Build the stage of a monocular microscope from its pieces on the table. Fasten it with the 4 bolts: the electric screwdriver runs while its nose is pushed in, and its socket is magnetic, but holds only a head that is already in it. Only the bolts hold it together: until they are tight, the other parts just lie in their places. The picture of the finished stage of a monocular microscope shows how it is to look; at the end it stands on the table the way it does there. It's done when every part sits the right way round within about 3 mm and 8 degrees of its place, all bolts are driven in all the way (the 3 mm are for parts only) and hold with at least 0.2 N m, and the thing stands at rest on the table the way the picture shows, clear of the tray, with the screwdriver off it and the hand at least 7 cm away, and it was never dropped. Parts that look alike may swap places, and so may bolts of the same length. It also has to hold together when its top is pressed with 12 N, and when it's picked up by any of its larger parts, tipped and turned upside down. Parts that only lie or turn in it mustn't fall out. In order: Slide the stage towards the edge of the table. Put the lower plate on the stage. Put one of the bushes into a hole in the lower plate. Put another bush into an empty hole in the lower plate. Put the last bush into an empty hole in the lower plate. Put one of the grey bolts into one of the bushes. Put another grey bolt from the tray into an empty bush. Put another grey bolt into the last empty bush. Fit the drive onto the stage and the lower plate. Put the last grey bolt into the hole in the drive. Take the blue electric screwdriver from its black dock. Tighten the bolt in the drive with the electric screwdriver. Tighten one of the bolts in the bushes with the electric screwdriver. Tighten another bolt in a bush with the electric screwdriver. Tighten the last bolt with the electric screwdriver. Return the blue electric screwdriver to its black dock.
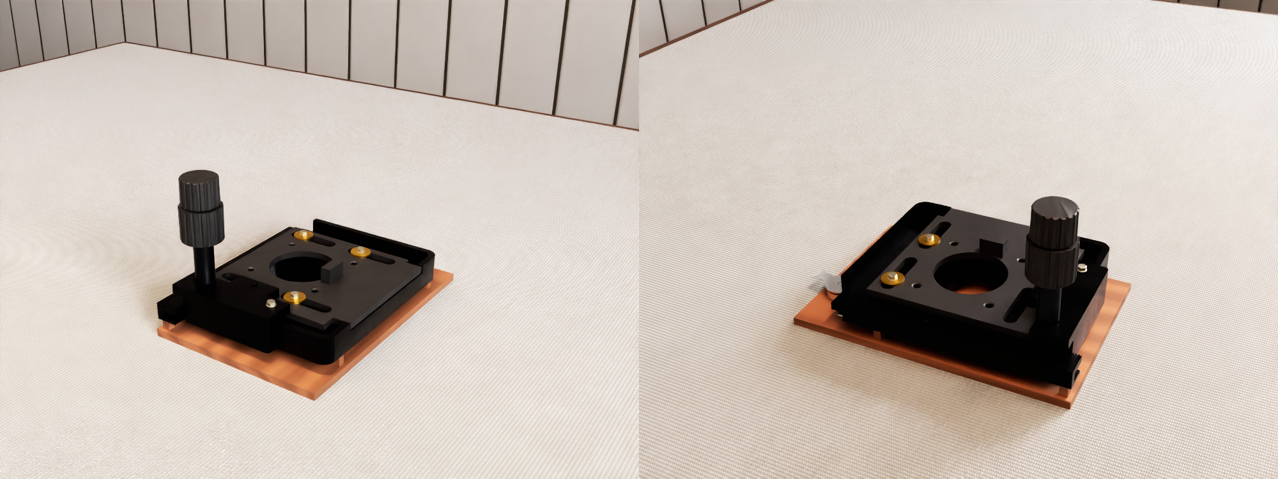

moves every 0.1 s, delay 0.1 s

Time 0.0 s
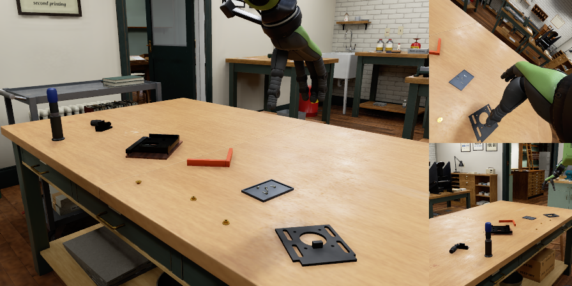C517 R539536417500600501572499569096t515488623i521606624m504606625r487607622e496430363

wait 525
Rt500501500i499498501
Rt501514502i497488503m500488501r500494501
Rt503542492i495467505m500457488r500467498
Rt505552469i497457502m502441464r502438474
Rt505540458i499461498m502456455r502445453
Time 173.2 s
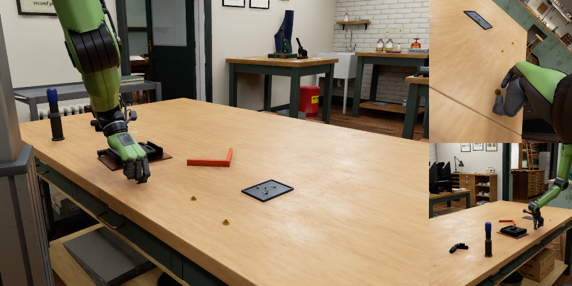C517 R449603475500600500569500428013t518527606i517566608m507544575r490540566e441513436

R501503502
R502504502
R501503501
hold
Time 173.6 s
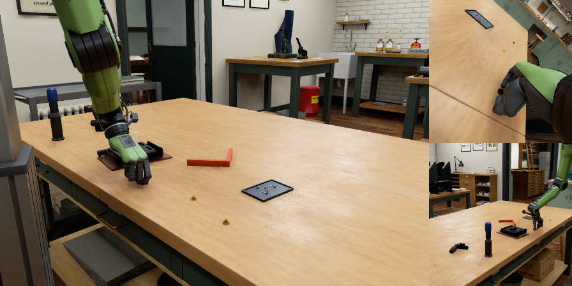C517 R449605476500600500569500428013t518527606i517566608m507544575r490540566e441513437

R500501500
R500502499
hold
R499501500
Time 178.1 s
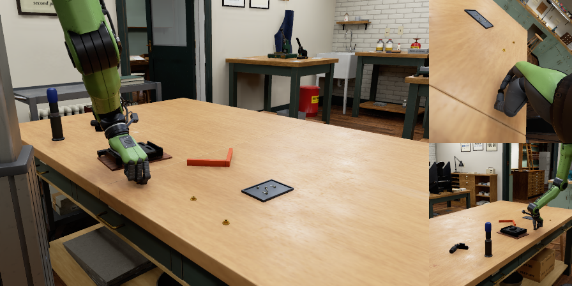C517 R449605476500600500569500428003t518534606i518560607m507544568r490541560e441513437

R501497499i500498499
R501495500500499500500
R500493501500499500500
R499491501500499500500
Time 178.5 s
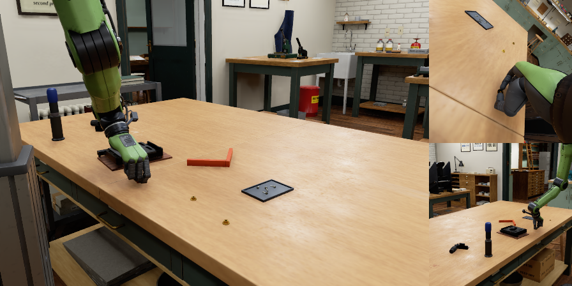C517 R449603476500600499570500429002t517534606i518560607m507544568r490541560e442513436

R500493500500499500500
hold
R500500500
Rt500502499
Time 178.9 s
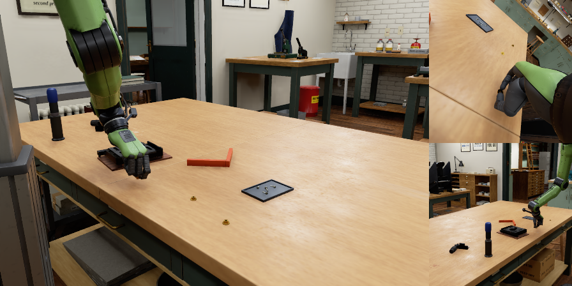C517 R449601476500600499571500429002t517534606i518560607m507544568r490541560e443513435

hold
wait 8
Ri500498500
hold
hold
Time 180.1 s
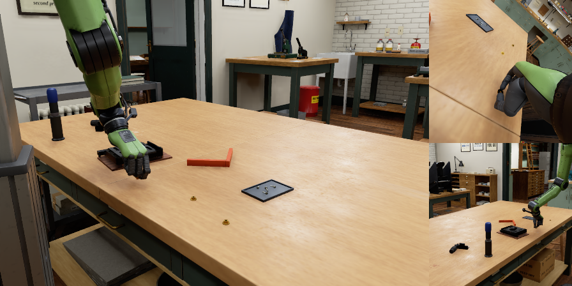C517 R449601476500600499571500429002t517534606i518560608m507544568r490541560e442513435

hold
hold
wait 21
Ri500498498
hold
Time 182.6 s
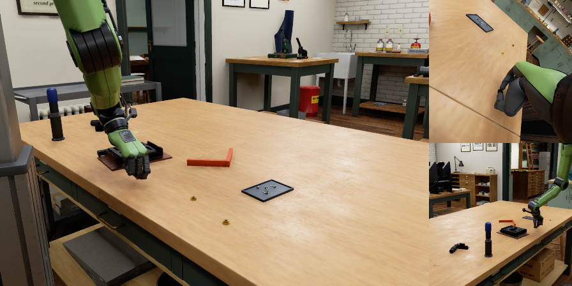C517 R449601476500600499571500429002t517534606i518560608m507544568r490541560e442513435

hold
Ri500498499
hold
hold
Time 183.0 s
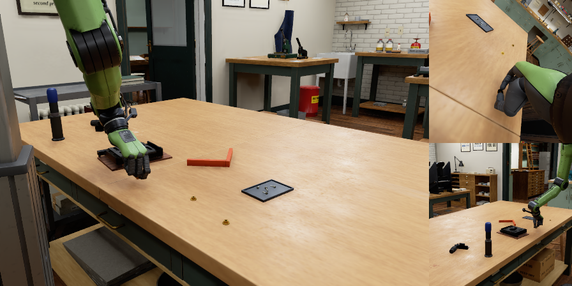C517 R449601476500600499571500429002t517534606i518560607m507544568r490541560e442513435

hold
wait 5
R500495500500499500500
R501488501500498500500
R501481501500496500500
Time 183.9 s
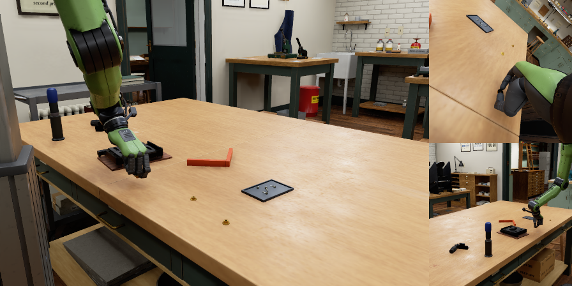C517 R449599476500600500572500430002t517534606i518560607m507544568r490541560e444512434

R500475500500496500500
R500476499500496500500
R500482499500497500500
R500490500500498500500
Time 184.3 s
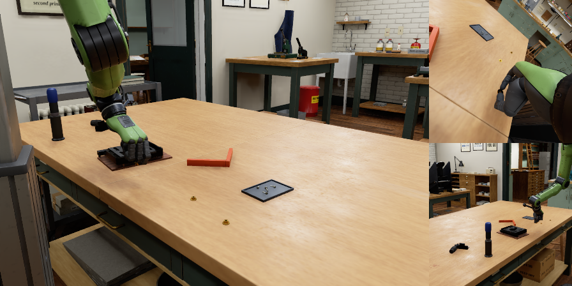C517 R449589476500600500576500435002t517534606i518560607m507544568r490541560e447511429

hold
hold
R499500500
hold
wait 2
